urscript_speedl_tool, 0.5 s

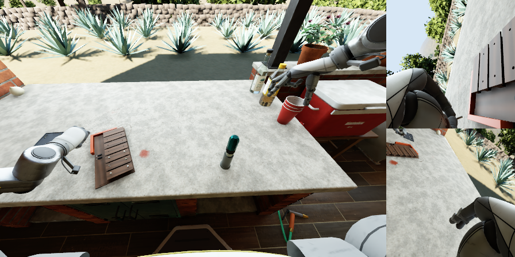R 357 268 421, 0 100 0, -79 0 61, 104, tips 9 -10 133, 26 112 135, 7 112 136, -11 43 71. L -513 467 374, -54 73 43, -33 28 -90, 0, tips 19 -44 122, 20 -56 124, 7 -47 76, -11 -44 68. Base. Camera 549, 0 72 69, 100 0 0

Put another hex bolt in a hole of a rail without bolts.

speedl(in_tool([0.000, 0.000, 0.000, 0.00, 0.00, 0.00]), a=5) # right
rq_move(1) # right
set_thumb([0.000, 0.000, 0.000]) # right
set_index([0.000, 0.000, 0.000]) # right
set_middle([0.000, 0.000, 0.000]) # right
set_ring([0.000, 0.000, 0.000]) # right
speedl(in_tool([0.070, -0.014, -0.048, 0.35, -0.17, 0.58]), a=5) # left
rq_move(254) # left
set_thumb([0.000, 0.000, 0.000]) # left
set_index([0.000, 0.000, 0.000]) # left
set_middle([0.000, 0.000, 0.000]) # left
set_ring([0.000, 0.000, 0.000]) # left
set_base([0.000, 0.000, 0.000])
